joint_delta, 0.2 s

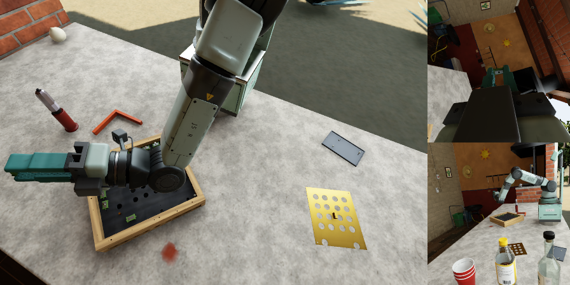R joints -33 59 -26 98 -102 78 72, 611 -83 345, 56 -78 27, -18 21 96, 22. Camera 604 231 644, -51 -19 -84, -44 89 6

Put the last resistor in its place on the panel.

R501498501501500498503494
